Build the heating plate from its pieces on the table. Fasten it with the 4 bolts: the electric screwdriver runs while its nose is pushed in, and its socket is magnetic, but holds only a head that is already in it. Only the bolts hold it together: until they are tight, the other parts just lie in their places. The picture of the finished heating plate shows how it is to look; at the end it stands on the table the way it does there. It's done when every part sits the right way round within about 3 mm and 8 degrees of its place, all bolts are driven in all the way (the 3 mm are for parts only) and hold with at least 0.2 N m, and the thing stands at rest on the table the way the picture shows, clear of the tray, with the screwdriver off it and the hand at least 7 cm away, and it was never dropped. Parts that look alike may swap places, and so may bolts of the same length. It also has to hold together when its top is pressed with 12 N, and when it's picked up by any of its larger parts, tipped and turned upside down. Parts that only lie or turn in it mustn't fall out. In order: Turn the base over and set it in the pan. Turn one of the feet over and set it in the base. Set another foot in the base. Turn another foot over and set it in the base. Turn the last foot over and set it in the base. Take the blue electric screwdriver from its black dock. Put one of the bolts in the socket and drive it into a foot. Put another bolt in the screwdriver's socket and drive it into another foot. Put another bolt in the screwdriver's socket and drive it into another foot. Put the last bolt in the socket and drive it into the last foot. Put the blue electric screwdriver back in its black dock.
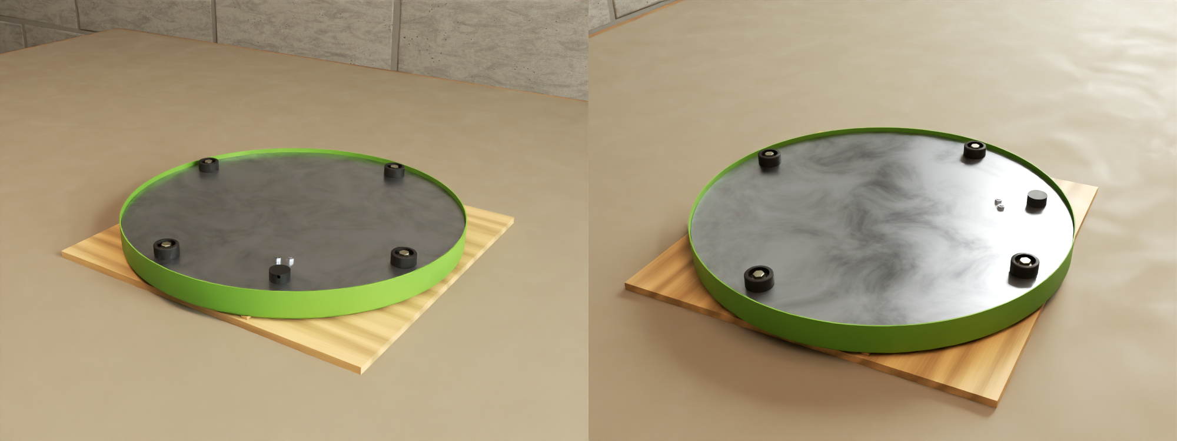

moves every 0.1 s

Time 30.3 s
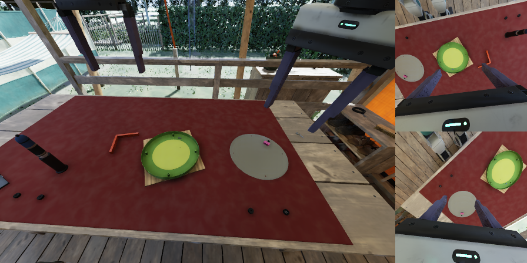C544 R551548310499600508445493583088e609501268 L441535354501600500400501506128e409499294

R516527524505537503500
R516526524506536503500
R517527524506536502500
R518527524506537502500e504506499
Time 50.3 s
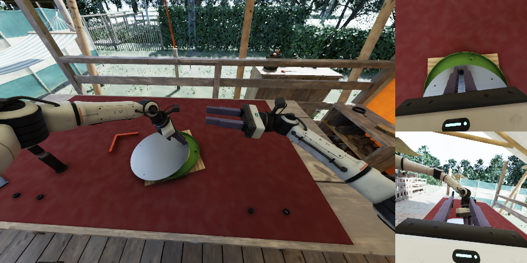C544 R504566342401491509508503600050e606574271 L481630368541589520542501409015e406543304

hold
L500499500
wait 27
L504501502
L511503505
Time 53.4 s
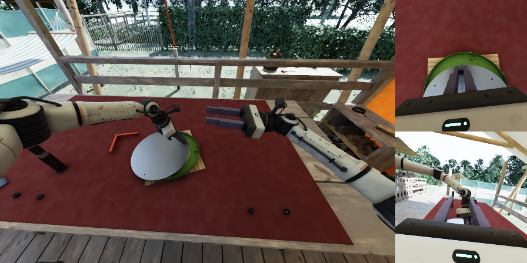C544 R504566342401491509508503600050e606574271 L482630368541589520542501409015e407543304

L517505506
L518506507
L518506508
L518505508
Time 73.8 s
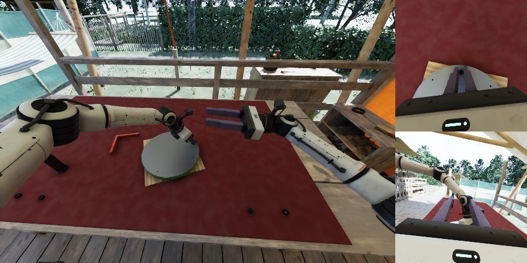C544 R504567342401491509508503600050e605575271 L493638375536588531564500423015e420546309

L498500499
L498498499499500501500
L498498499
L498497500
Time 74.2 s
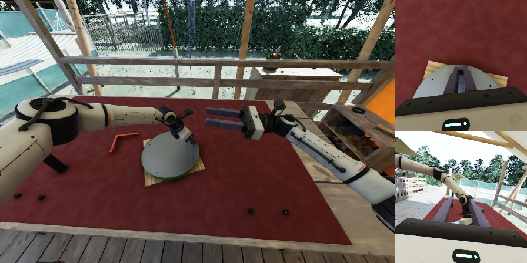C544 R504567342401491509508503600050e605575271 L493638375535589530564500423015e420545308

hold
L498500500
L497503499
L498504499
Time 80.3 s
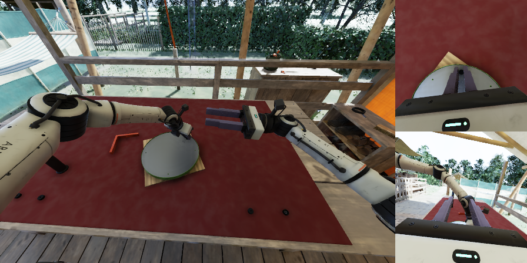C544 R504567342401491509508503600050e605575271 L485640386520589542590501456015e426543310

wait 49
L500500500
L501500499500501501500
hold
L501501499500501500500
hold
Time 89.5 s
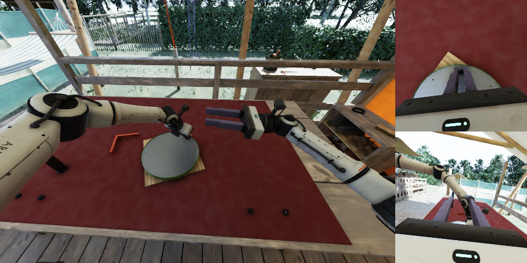C544 R504567342401491509508503600050e605575271 L485640385520589542589501455015e426543310

hold
hold
hold
hold
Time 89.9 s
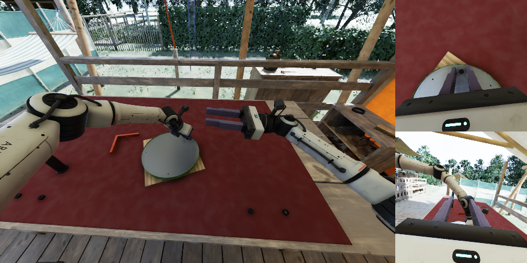C544 R504567342401491509508503600050e605575271 L485640385520589542589501455029e425543310

R502504497500499497485 L501497501
R507513490500499491500 L501490501
R514522481500499483500 L501480501
R519530472500497475500 L500472501
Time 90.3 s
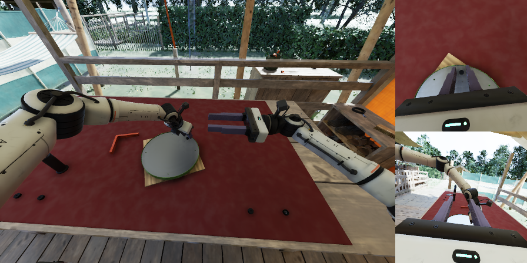C544 R507573337400505508508502600045e611571268 L485635385520589542589501455029e424540310

R523536466501496470500 L500472500
R525540465501496469500 L499477500e497484499
R527540465500497469500e520468488 L499485500
R529539465500497468500 Le500496500
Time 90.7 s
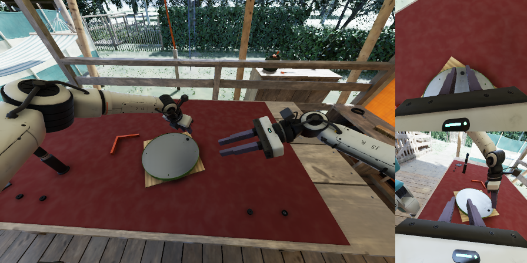C544 R518592322413549504503498600035e622557262 L485626386520589542589501455029e422535310

R530539466499496468500
R530535467500496468500 L501498501
R531537466500496468500
R532535467500496468500
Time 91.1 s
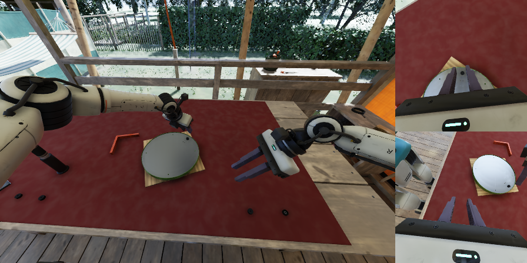C544 R532609307446584500497498600035e626548259 L485626385520589542589501455029e423535309

R532535467500497468500
R531534467500497468500
R528534472500497473500
R521538480500498480500
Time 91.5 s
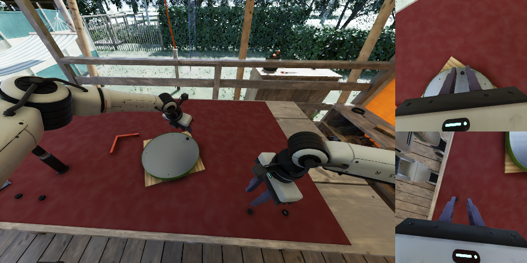C544 R546625293488599500492499600035e622547265 L485626385520589542589501455029e423534309

R513538487500498488500
R505532494500499495500
R500522499
R500510500
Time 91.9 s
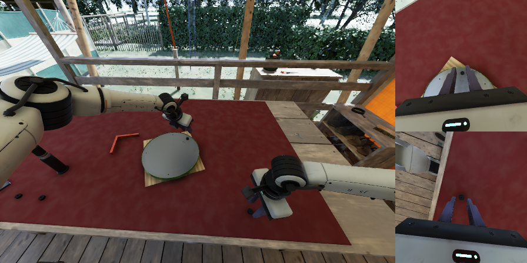C544 R550639290499600500491500600035e619553268 L485626385520589542589501455029e422534309

hold
hold
hold
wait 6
R500503500500500499494
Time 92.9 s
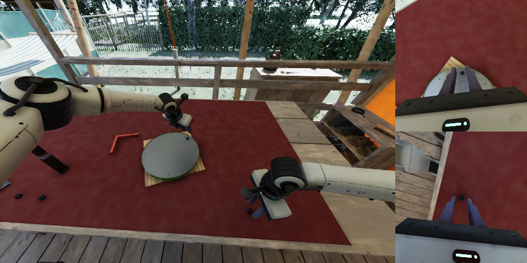C544 R550639289499600500491500600035e619553267 L485626385520589542589501455029e422534309

R500510501
R500515501500500500500
R500515500500500500504
R500513500
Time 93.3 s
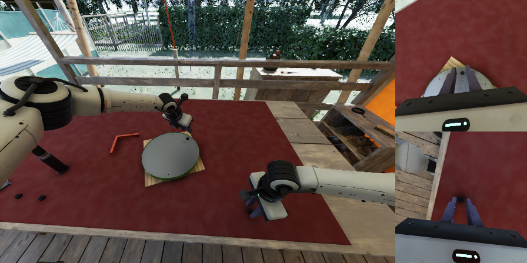C544 R550645290500600500491500600029e618556268 L485626385520589542589501455029e422534309

R500510500
R500506500
R500503500
hold
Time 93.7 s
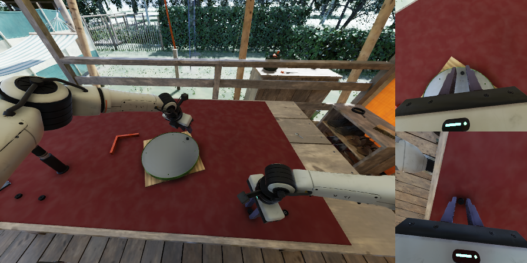C544 R550648290500600500491500600029e617557268 L485626385520589542589501455029e422534309

hold
R500500500500500500484
hold
hold
hold
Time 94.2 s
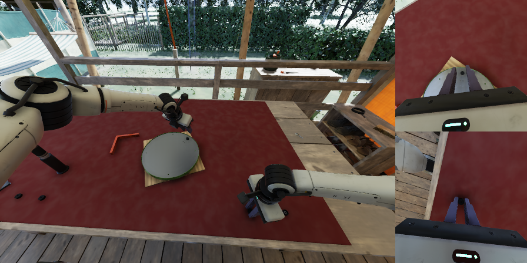C544 R550648290500600500491500600019e617557268 L485626385520589542589501455029e422534309

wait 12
R500498500 L500500498499501500500
R500490500 L502498489496506497500
R499481500500500502500 L504496477492513494500
R492473502500501509500 L505493464489520491500
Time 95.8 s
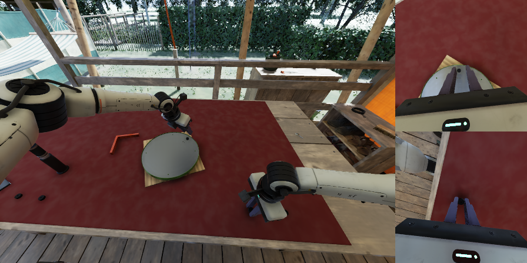C544 R549644290499600500491500600019e619555267 L486625380528590534584494446029e418536308

R484468505499502517500 L507490453486525487500
R477470507499502526500 L509488447487528483500
R472474508499503532500 L509486445491528479500
R471475509499504534500 L509484445495526476500
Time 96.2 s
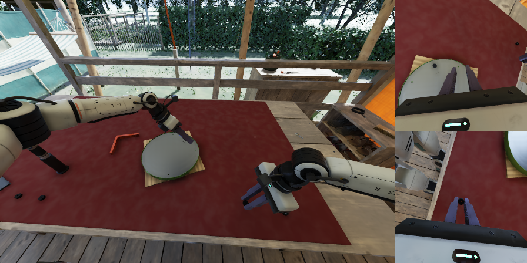C544 R539630292463593499494499600019e627552256 L489620357556583501552466422029e404545303

R471474510500504534500 L509484447499523473500
R472474511500504534500 L509484448503520471500
R474473511500504535500 L508483449507516470500
R475472511500504535500 L508482450511511469500
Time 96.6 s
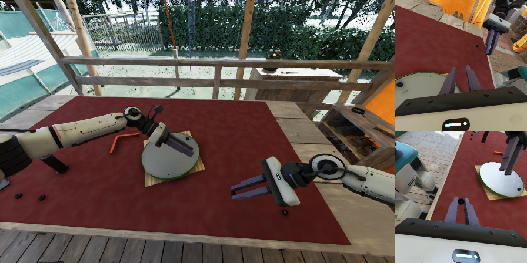C544 R528619296426568501500499600019e630555246 L493613337580558484514457411029e391559292

R475471511500504534500 L507481452514507469500e473528462
R476470510499504534500 L505482454518502470500
R477471510499504533500e487534499 L505483456519498472500
R476476508500503527500 L508485461517497477500
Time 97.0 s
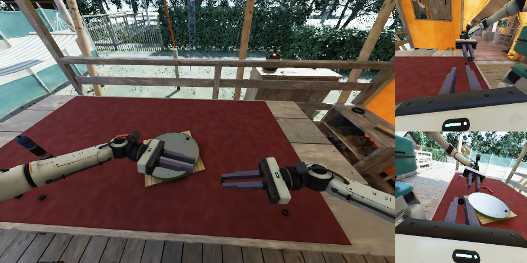C544 R516603302402516506507502600019e627567243 L496604314598516488491484402029e380570273

R475484507500502519500 L513489470513497482500
R478492504500501509500 L517494483507498490500
R483498501 L517498493
R488499501500500500500 L513500498500501499500
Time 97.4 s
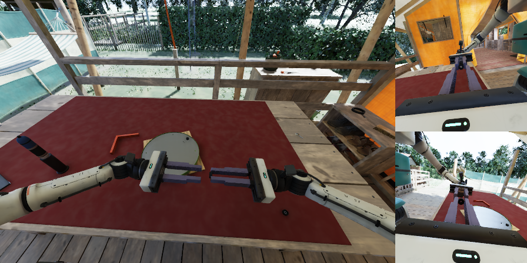C544 R507599304400499508508503600019e621576246 L503601306600501493493498400029e381577267

R492500501 L509501499
R494501500 L507501500
R495500500 L505500500500500500484
R497500500 L503500500
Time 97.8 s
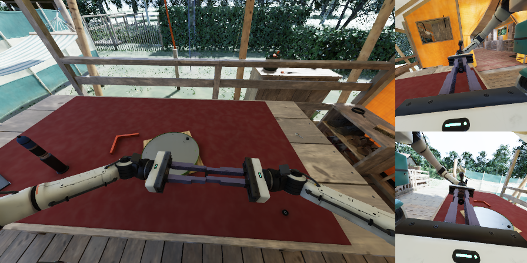C544 R504599304400499508508503600019e620577247 L506601306600500492492498400029e383579268

L502500499
hold
hold
hold
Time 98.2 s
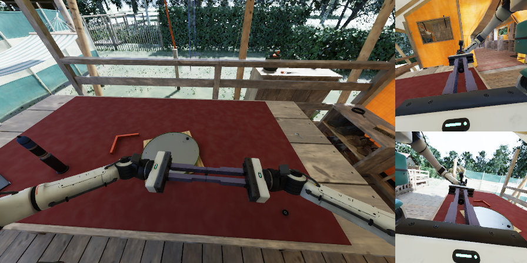C544 R504599304400499509509503600019e620577247 L506601306600500493493498400019e382579268

hold
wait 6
R498499499500500501514
R498499499500500501513
hold
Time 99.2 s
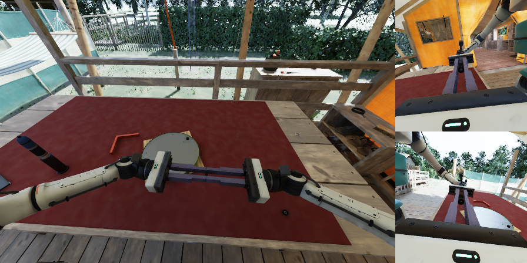C544 R504599304400499509509503600019e620578247 L506601306600501492492498400019e383579268

L502500499500500500500
R498500500
hold
R499500500 L501499499
R506499499 L493499499500501500500
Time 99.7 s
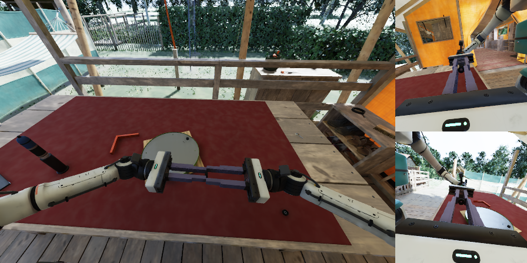C544 R504599304400499509509503600032e620578247 L506601306600501492492498400019e382579268

R514499498 L483501501501502502500
R516496498 L477507505508508508500
R512493499 L476513508516515515500
R507494500 L477517511521519520500
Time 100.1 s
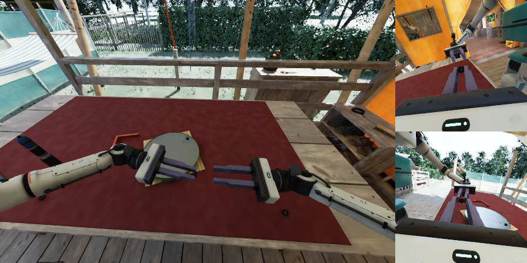C544 R510597303400499509509503600032e623575244 L496606308596519479476512404019e381573272

L478519512522520522500
L480519513522520522500e512476530
L480518514522519522500
L479517514522519522500
